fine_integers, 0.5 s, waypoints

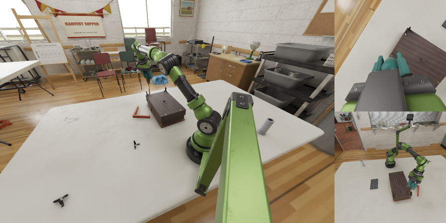R 497 -293 253, 1 -38 -93, -100 -4 0, 39. Camera 16 421 561, 33 -73 -60, -91 -41 0
49668,-29334,25281,20475,-19706,4002,3853

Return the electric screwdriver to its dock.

49356,-29491,27341,20412,-19720,4047,2853
